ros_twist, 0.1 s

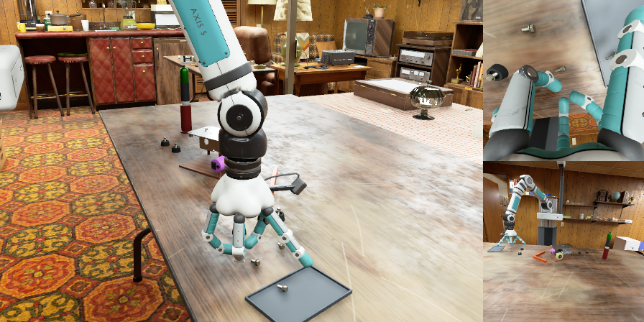R 487 -276 33, -1 0 -100, -91 -41 0, 20, tips 0 -18 132, 111 -36 131, 11 14 132, -10 15 133, -113 -36 129. Base. Camera 230 -858 437, 38 86 -35, 92 -40 0

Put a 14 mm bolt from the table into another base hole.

twist: {linear: {x: 0.088, y: -0.028, z: -0.059}, angular: {x: 0.01, y: 0.01, z: 0.03}}
gripper: {position: 0.020}
thumb: {thumb_x: 0.000, thumb_y: 0.000, thumb_z: 0.000}
index: {index_x: 0.000, index_y: 0.000, index_z: 0.000}
middle: {middle_x: 0.000, middle_y: 0.000, middle_z: 0.000}
ring: {ring_x: 0.000, ring_y: 0.000, ring_z: 0.000}
little: {little_x: 0.000, little_y: 0.000, little_z: 0.000}
cmd_vel: {linear: {x: 0.000, y: 0.000}, angular: {z: 0.00}}
